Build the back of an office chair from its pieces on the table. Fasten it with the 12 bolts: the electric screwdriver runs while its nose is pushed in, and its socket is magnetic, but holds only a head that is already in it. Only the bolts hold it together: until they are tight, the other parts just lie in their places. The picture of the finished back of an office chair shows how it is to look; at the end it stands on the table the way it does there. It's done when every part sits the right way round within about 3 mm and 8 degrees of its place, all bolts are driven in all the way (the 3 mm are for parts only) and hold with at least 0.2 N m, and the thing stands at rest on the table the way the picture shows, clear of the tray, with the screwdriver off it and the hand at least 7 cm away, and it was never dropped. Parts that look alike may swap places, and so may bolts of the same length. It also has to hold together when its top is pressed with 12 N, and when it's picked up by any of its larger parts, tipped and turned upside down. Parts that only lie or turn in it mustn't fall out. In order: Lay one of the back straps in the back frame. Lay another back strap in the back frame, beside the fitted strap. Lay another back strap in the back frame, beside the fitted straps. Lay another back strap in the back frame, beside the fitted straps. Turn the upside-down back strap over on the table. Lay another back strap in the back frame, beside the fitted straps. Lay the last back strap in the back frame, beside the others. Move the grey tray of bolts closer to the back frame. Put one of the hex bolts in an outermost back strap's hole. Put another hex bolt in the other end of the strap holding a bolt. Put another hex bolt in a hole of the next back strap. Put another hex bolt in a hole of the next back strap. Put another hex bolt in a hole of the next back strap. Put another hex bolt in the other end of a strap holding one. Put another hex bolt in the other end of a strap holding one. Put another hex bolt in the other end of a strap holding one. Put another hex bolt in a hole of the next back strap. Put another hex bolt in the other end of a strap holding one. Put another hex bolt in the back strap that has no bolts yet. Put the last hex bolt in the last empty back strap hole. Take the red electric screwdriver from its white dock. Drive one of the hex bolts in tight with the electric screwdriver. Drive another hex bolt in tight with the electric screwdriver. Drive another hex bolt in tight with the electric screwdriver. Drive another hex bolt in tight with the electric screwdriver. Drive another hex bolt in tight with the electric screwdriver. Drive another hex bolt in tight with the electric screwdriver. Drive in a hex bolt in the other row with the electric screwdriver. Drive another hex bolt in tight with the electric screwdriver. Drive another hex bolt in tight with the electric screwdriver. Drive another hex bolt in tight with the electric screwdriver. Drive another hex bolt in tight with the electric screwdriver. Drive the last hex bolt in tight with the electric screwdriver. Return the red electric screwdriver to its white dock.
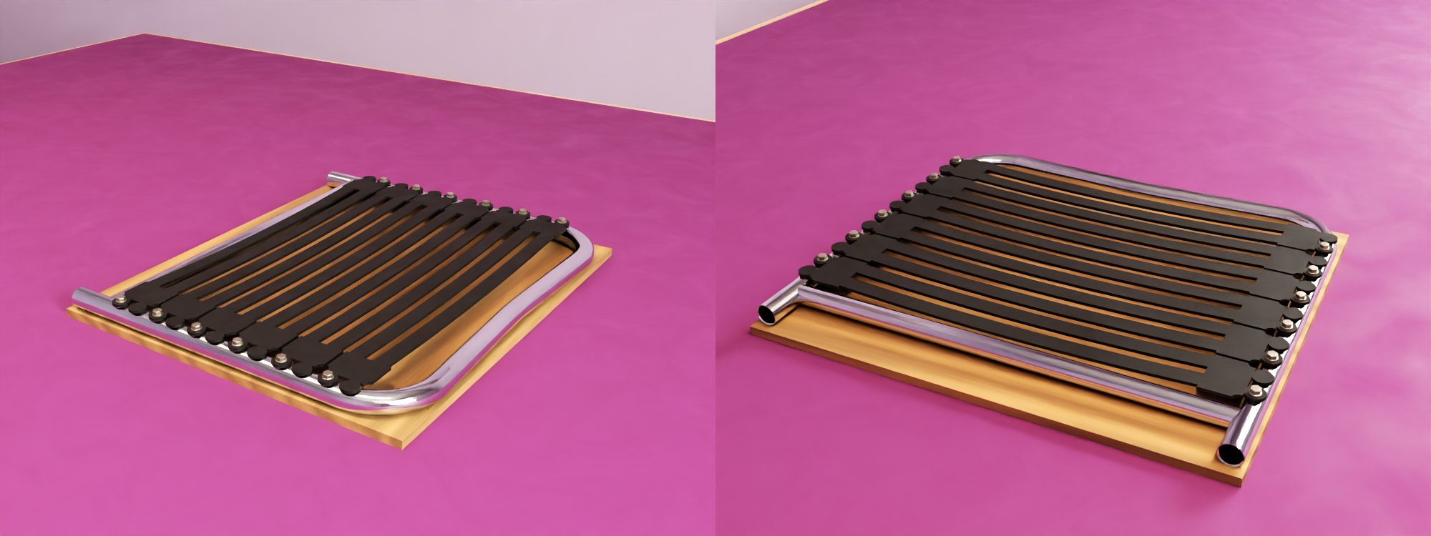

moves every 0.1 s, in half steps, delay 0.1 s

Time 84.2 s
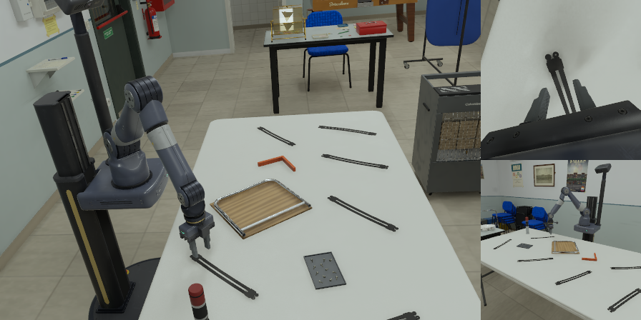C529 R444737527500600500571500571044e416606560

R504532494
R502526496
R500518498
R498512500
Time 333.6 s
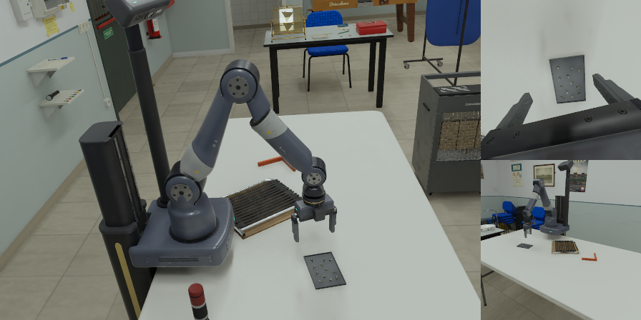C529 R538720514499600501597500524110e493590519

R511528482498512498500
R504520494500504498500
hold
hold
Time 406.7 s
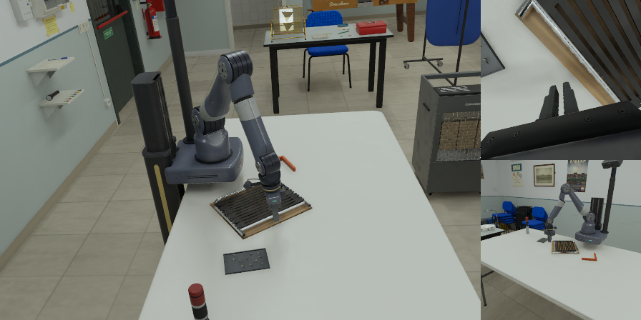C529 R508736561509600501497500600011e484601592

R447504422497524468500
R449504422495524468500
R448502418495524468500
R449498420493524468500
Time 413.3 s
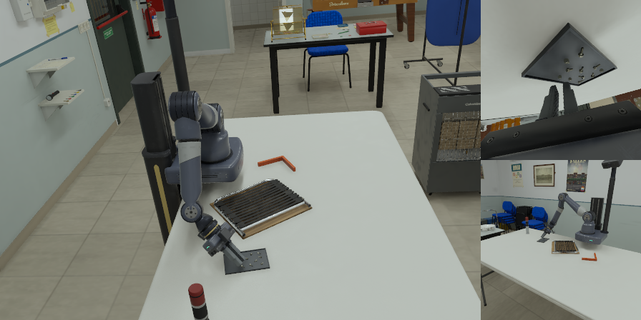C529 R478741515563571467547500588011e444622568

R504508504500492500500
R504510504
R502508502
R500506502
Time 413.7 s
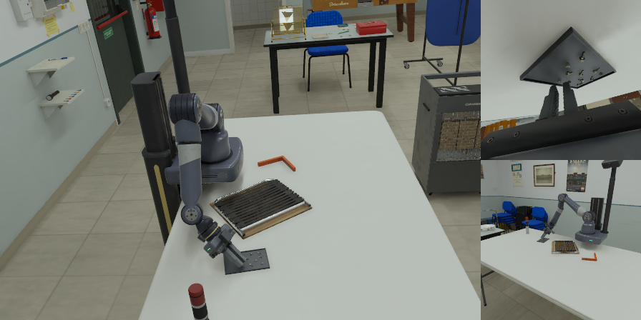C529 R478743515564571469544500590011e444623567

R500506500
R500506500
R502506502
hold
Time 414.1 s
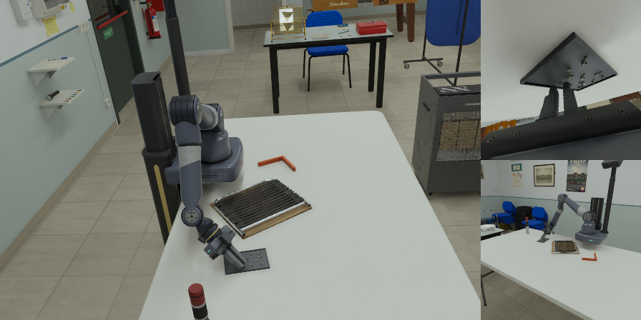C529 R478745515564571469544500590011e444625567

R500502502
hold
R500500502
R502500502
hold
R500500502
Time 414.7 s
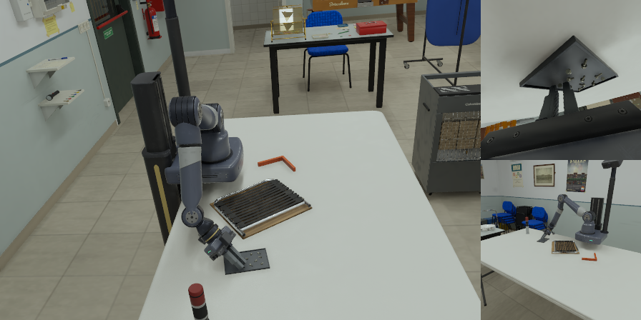C529 R479745516564571469544500590011e444625566

R500500502500500500489
hold
hold
hold
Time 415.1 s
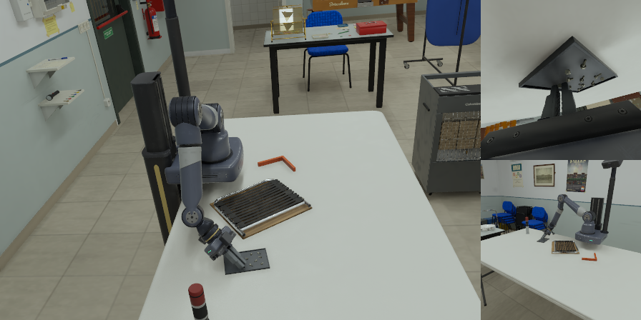C529 R479745516564570469544500590006e444626566

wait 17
R500498500
R500496500
R502490500
R504486502
R502482506504502498500
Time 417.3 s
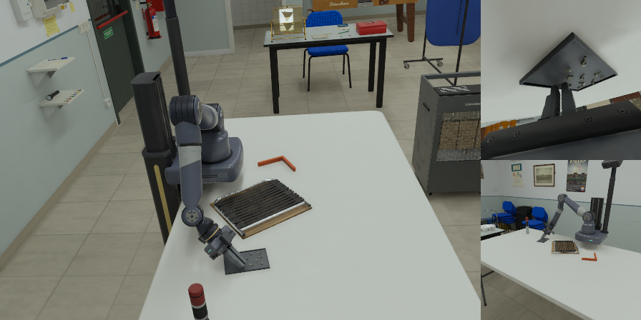C529 R479744515564571469544500590006e444625567

R501478512512508495500
R499476522524518493500
R496476536540530490500
R492476548552540488500
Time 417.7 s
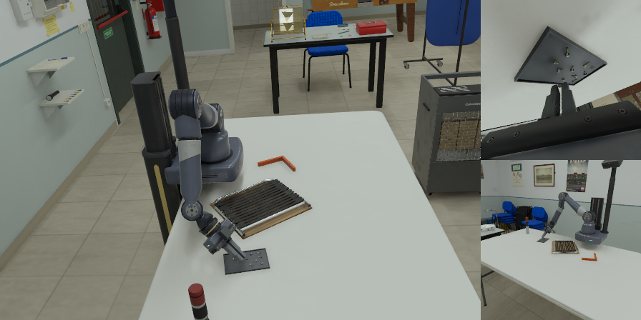C529 R479740519564572472553486584006e444621569

R490476556558544488500
R491476562562548489500
R493482562562548491500
R493488562562550495500
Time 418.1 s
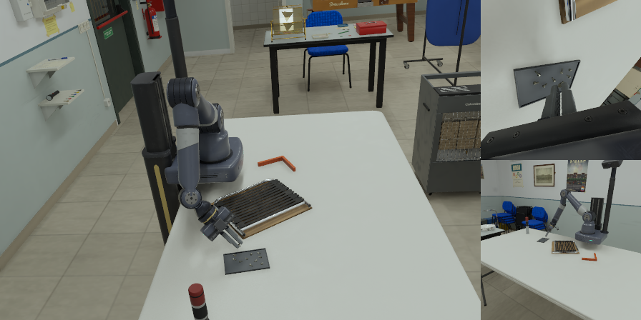C529 R477734531562576483573451547006e444613574

R493496560562550499500
R494500558562550501500
R495500560560550503500
R493502562560552507500
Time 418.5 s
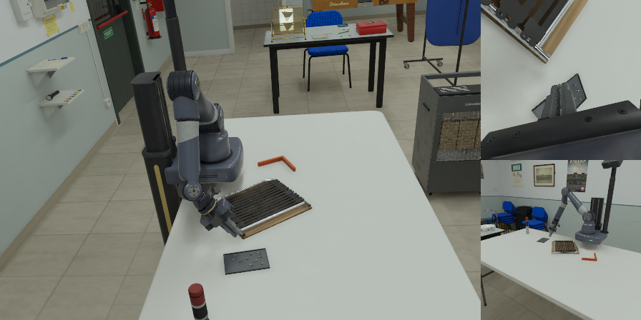C529 R475734544559581497581441491006e444608578

R493504560561552511500
R494508556559550514500
R492512552555550518500
R492516548553548520500
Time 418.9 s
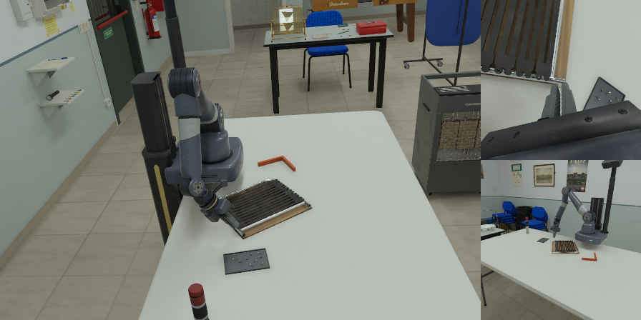C529 R473735557553584512571465439006e445606579

R494518540543540518500
R495516528533530517500
R495512520523520513500
R497508512512512507500
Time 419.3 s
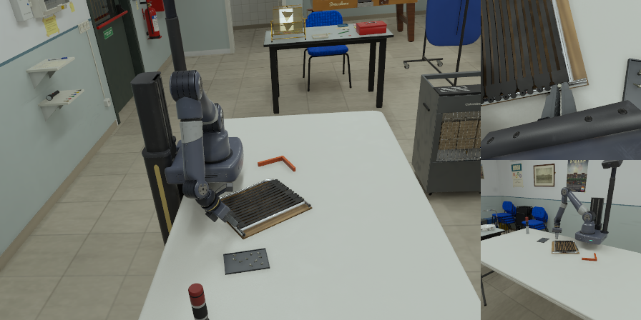C529 R472739565546585524553496415006e446608577

hold
hold
R500498500500500500500
hold
hold
R502500502
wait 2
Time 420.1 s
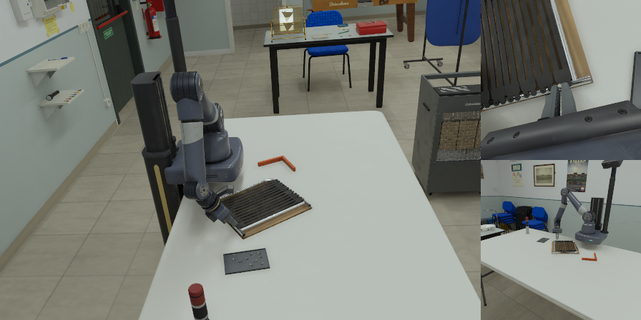C529 R472739566545585526550500413006e446609577

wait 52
R500502500
R500506500
R500506500
hold
hold
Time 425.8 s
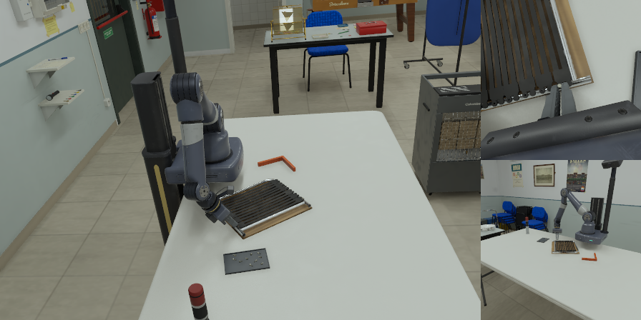C529 R472740566545585526550500413006e446610576

R502500502
hold
R500502502
R500502502
R502500502
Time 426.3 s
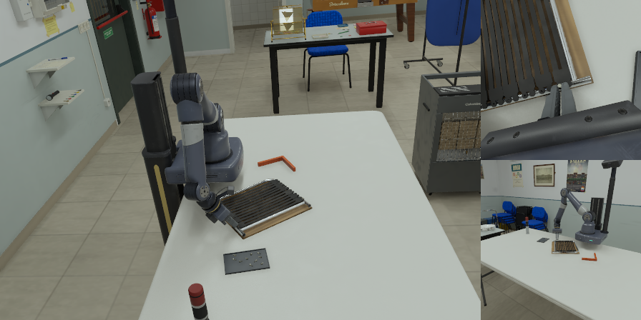C529 R472741566545585526550500413006e446610576

hold
R502500502
R500500502
R498500502
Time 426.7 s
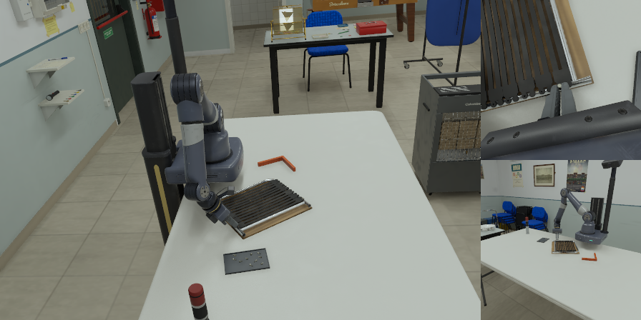C529 R472741566545585526550500413006e447610576

hold
R500500500
hold
R502502498
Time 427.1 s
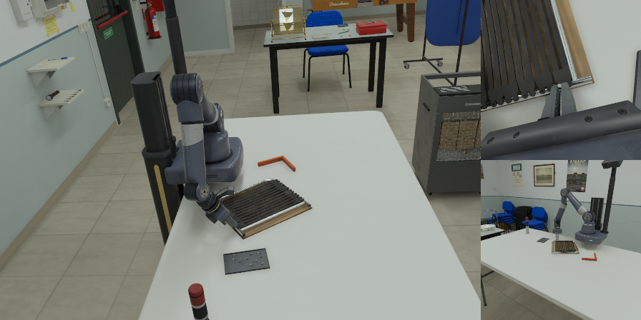C529 R472741566545585526550500413006e446610576

hold
R502502500
hold
hold
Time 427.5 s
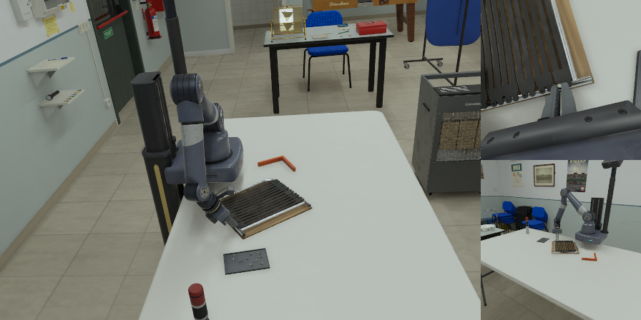C529 R472741566545585526550500413006e446610576

R500504502
R500504504
R500500502
hold
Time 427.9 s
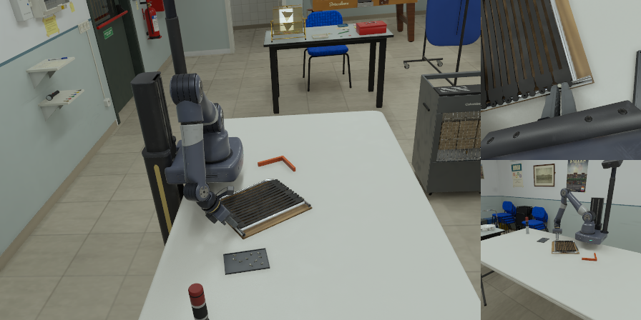C529 R472741566546585526550499413006e446610576

hold
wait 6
R502500500
hold
hold
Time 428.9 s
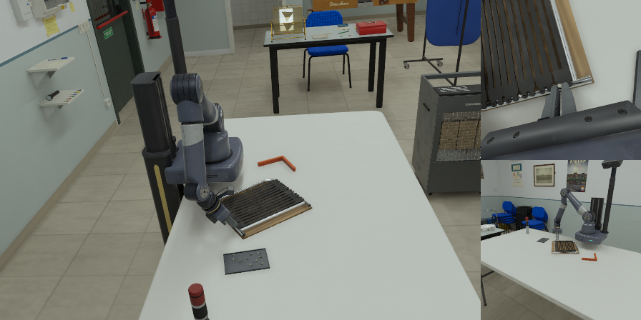C529 R472741566545585526550500413006e446610576

R502500502
R500500504
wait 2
R498500502
R498500500
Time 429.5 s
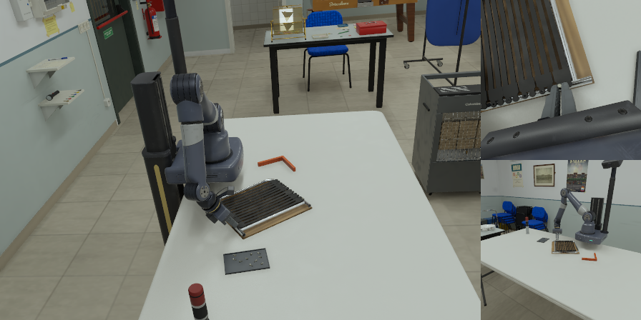C529 R472741566546585526550500413006e446610576

R500500498
R502500498
hold
R502500502
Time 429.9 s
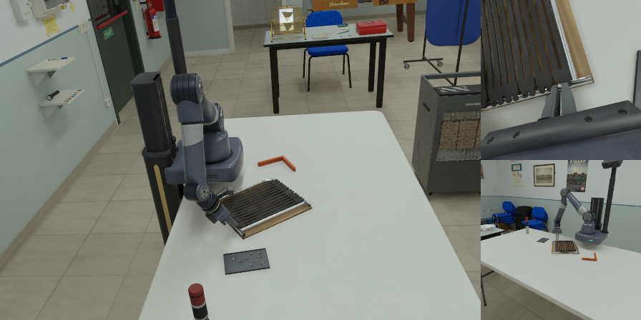C529 R472741566545585526550500413006e446610576

hold
R500500504
R498500504
R498500504
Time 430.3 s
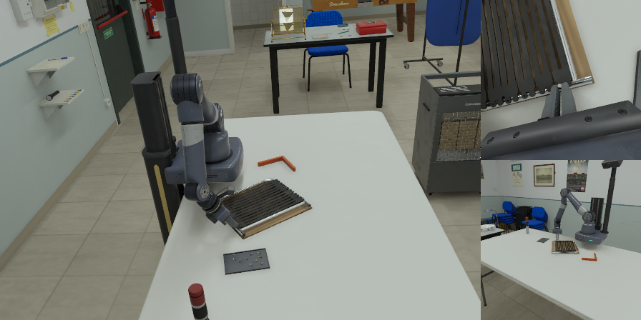C529 R472741566545585526550500413006e447610576

R500500504
hold
hold
R500502502
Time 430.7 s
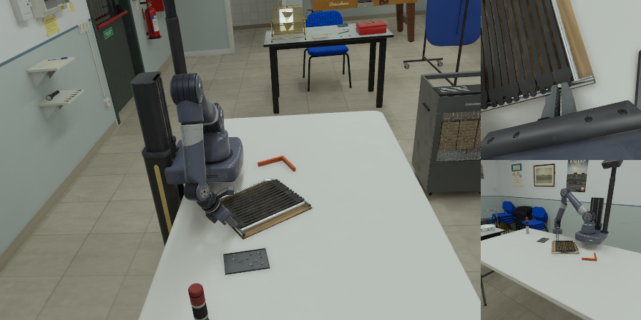C529 R472741567545585526550500413006e446610576

hold
hold
R500500500
hold
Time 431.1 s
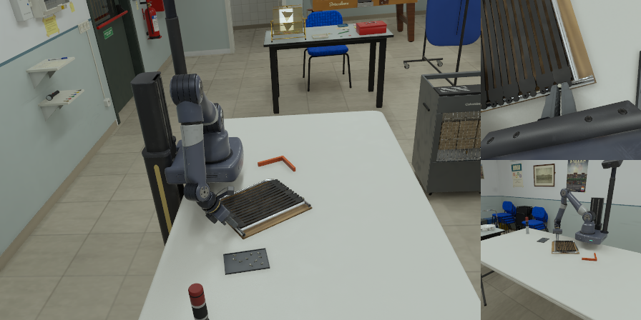C529 R472742567545585526550500413006e446611575

hold
hold
hold
hold
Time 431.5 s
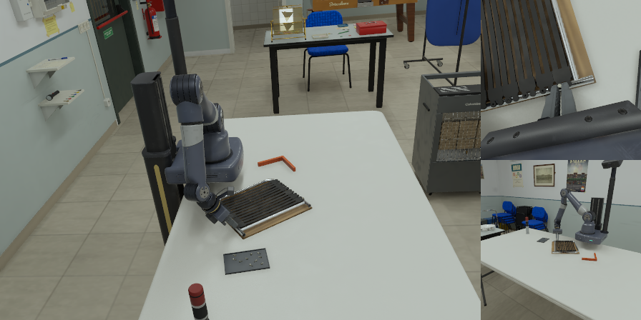C529 R472742567545585526550500413006e446611575

hold
hold
hold
hold
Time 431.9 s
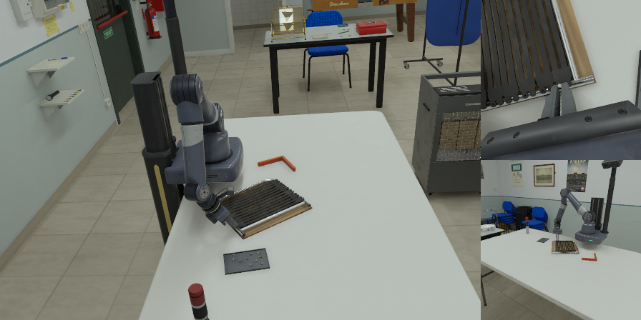C529 R472742567545585526550500413006e446611575

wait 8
R500500500
R500500498
hold
hold
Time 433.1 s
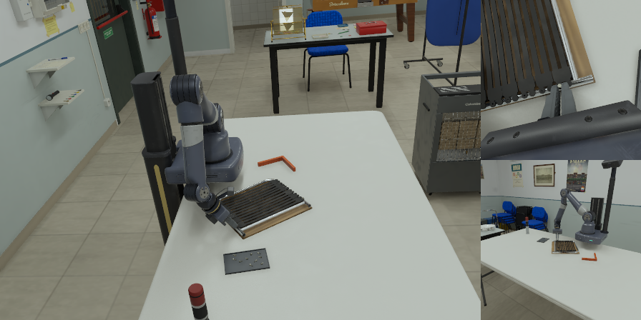C529 R472742566545585526550500413006e446611575

R500498500500500500515
R500498500500500500504
hold
hold
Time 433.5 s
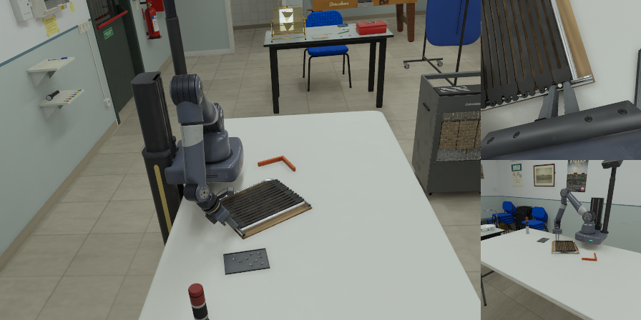C529 R471742566545585526550500413010e446611575

R502496502
R502490500
R502486498
R502488498
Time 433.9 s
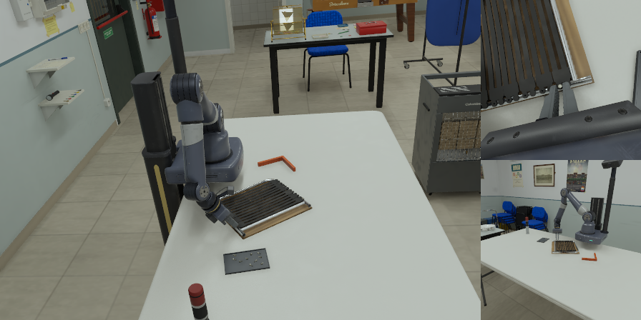C529 R472740566545585526550500413010e446610576

R502490498
hold
hold
hold
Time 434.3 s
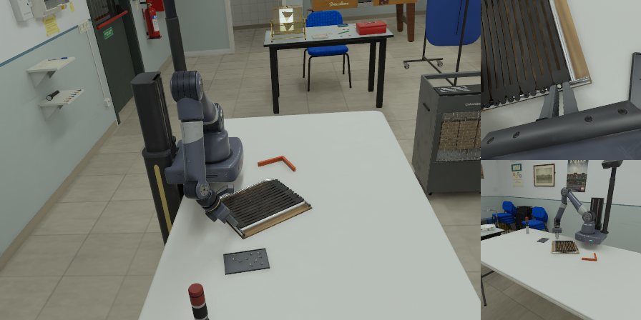C529 R472739566545585526550500413010e447608577

hold
hold
hold
hold
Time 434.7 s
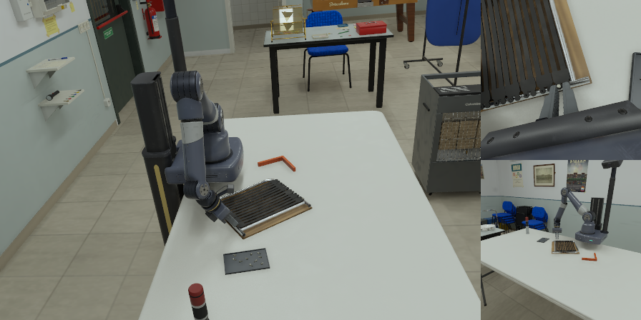C529 R472739566545585526550500413010e447609577

hold
hold
hold
hold
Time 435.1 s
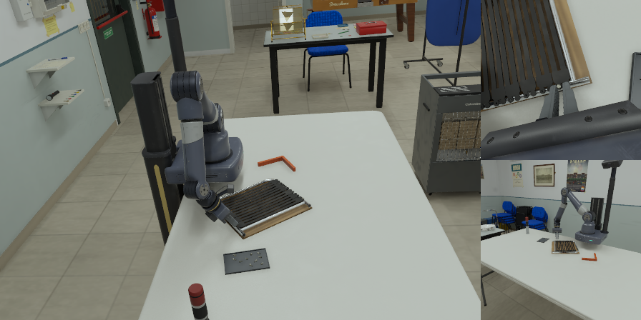C529 R472739566545585526550500413010e447609577

hold
hold
hold
hold
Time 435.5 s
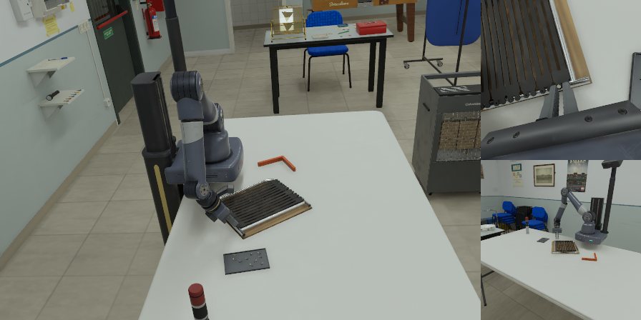C529 R472739566545585526550500413010e447609577

hold
hold
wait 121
R502494498498500502500
R506484492496502508500
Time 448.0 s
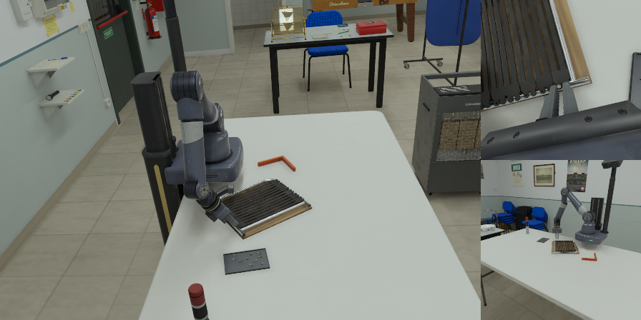C529 R472739566545585526550500413010e447609577

R509480482491502516500
R513486465483500529500
R516492451480500539500
R522496441476502543500
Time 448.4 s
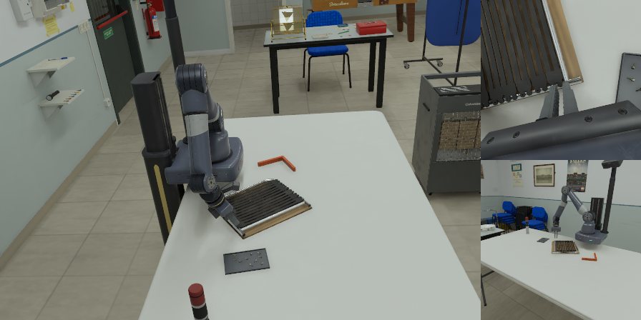C529 R473736561534592519549500413010e452603581

R524498441476502543500
R524500443476502541500
R522504447478502539500
R522506451480502537500
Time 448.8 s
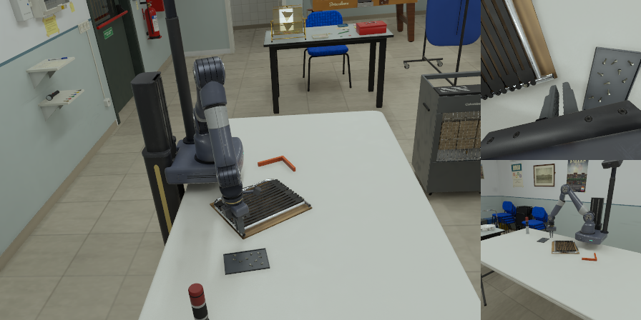C529 R478735548503600502548500412010e467602585

R522506449478502539500
R522508445476504541500
R522508441474504545500
R519510439474502547500
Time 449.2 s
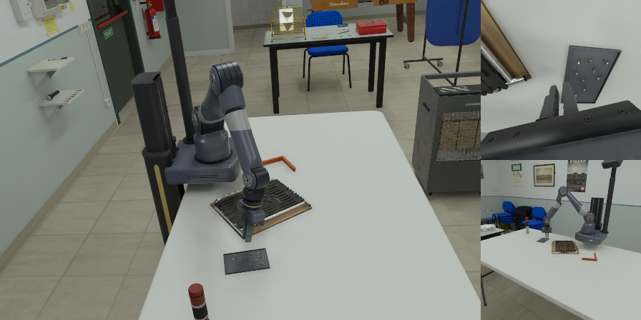C529 R483737536474596486547500412010e480608584

R516510443476502547500
R514510455480502541500
R511508468483502531500
R505506480489500520500
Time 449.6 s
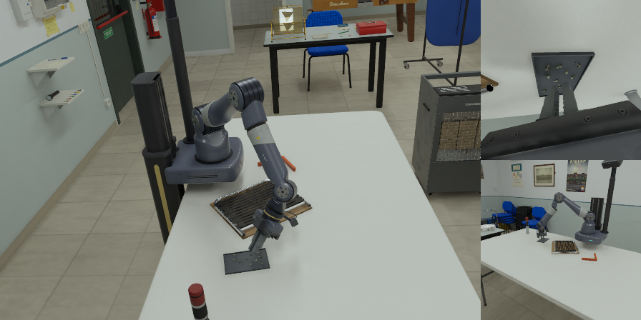C529 R487739524445578472545500411010e494623580

R502504490493500512500
hold
R500500502
hold
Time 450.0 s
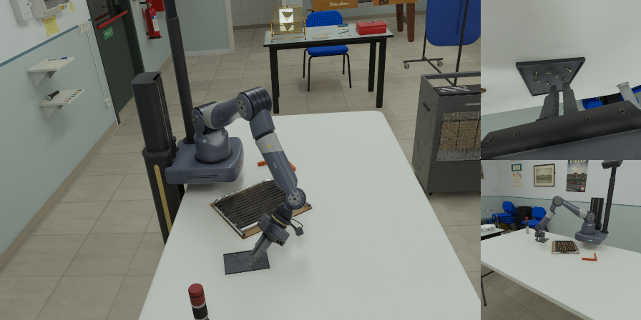C529 R488740521437570467545499411010e498629579

hold
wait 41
R498500500
R498506500
R498512500502498498500
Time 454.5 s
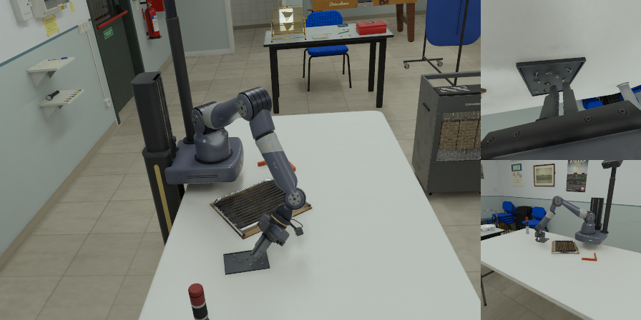C529 R488741521437570467545499411010e498629579

R498512500
R498510500
R500508502
R500506502
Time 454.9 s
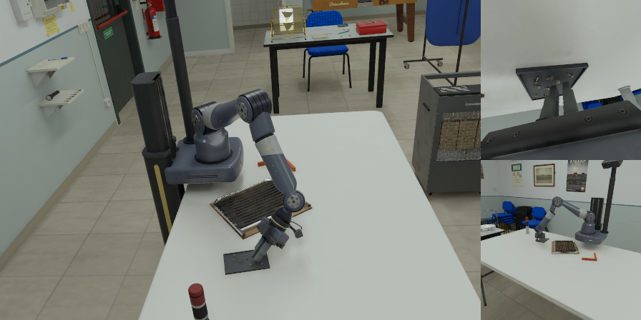C529 R488744521437571468546500411010e498631578

R500504500
R498504500
R498502502
R500502502
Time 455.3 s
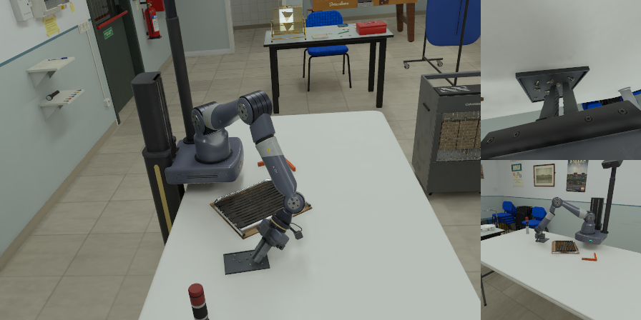C529 R488745521438571467546500411010e499632578

R500502502
R498502502
R498502502
hold
R500502502500500500490
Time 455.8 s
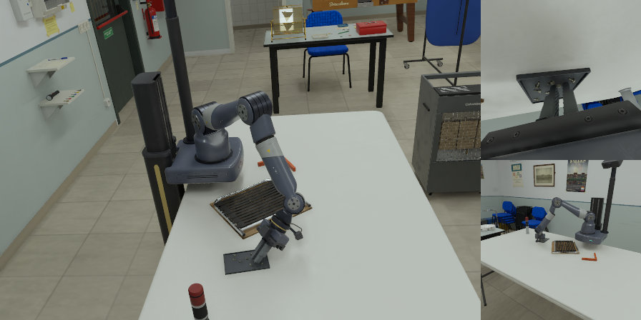C529 R488745521438571467546500411010e499632578

hold
hold
hold
hold
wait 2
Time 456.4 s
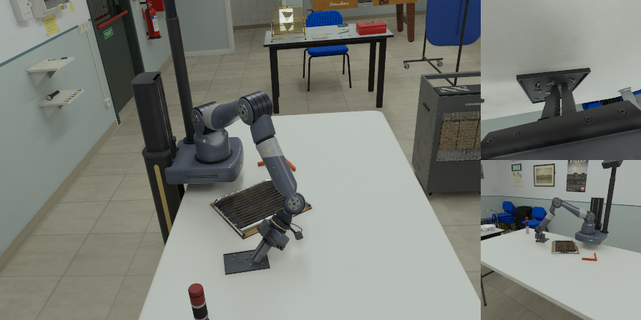C529 R488745521437571467546500411006e499632578

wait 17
R498500502
R498498502
R498492502
R500484502
R498480506502500496500
R493480514504500490500
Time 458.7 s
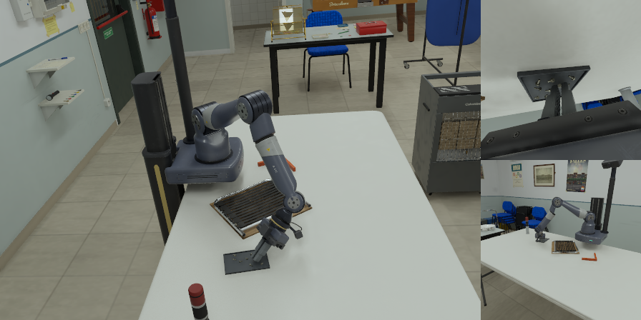C529 R488744521438571467546500411006e499631578

R483480531509500480500
R474480547519500467500
R471484563524498457500
R471488575526498453500
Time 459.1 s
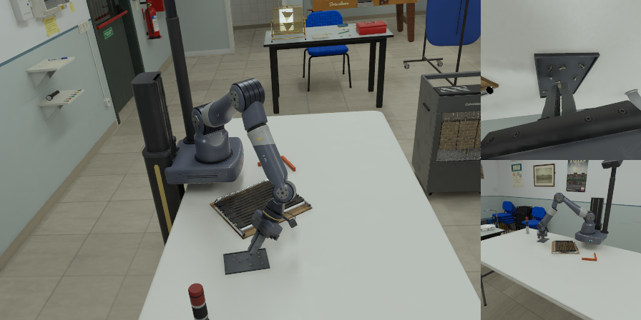C529 R485740528449582473546500411006e492619581

R469492579526500453500
R469500573524500455500
R473502567522498459500
R477500561520498463500
